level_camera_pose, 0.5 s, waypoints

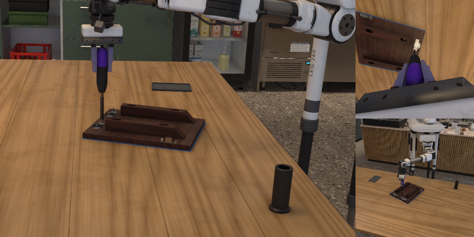R -199 403 1663, 0 100 1, -97 1 -26, 31. Base. Camera 591, 1 31 95, 100 -5 0
R450601666500600501403501474031 B500500500

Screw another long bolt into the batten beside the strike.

R450600666500600501412501452000
